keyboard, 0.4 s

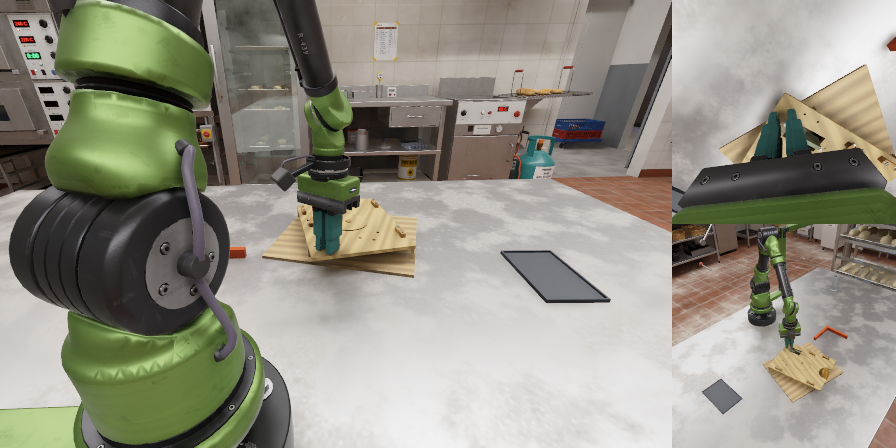R -18 264 480, -3 100 -4, -81 0 59, 12. Camera 314, -1 43 90, 100 1 0

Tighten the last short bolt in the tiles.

> d3 f1 s1 q16
